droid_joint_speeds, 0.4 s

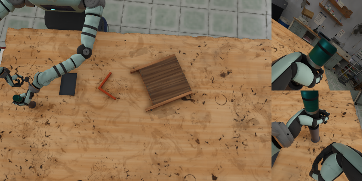R joints 91 67 -52 90 124 -92 106, 624 -160 108, -33 64 -69, 79 -22 -58, 0, tips 15 33 90, 16 42 91, 5 36 58. L joints 92 13 -46 55 -163 29 -62, 757 -178 137, 23 -97 -13, -96 -24 15, 0, tips 13 -38 101, 20 -43 104, 3 -30 97. Torso joints 84. Base. Camera 1000 511 1466, -25 -1 -97, -5 100 1

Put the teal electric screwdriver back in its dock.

[0.00, 0.00, 0.00, -0.01, 0.00, 0.00, 0.00, 1.00, 0.000, 0.000, 0.000, 0.000, 0.000, 0.000, 0.000, 0.000, 0.000, 0.00, 0.00, 0.00, -0.01, 0.01, -0.01, 0.00, 0.52, 0.002, 0.058, 0.007, 0.001, -0.047, 0.005, 0.000, -0.075, 0.016, 0.000, 0.000, 0.000, 0.000]
